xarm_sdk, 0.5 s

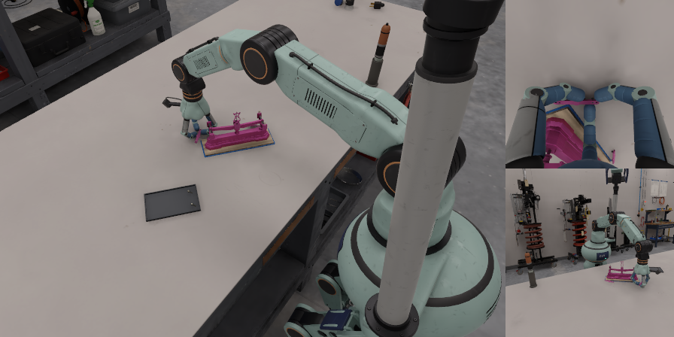R 642 -82 -1, 0 0 -100, -4 -100 0, 17, tips 0 -16 131, 14 8 131, -14 8 131. Base. Camera -78 569 836, 42 -55 -73, -80 -60 -1
arm.set_servo_cartesian([641.7, -82.2, -0.9, 179.8, 0.0, -2.1])
arm.set_gripper_position(99)
arm.move_thumb(0.0, -16.4, 131.1)
arm.move_index(14.0, 8.0, 130.8)
arm.move_middle(-14.1, 8.0, 130.9)
base.move(0.0, 0.0, 0.0)

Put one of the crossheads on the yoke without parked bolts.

arm.set_gripper_position(81)
arm.move_thumb(0.0, -14.9, 131.1)
arm.move_index(12.4, 7.4, 130.8)
arm.move_middle(-12.6, 7.5, 130.9)
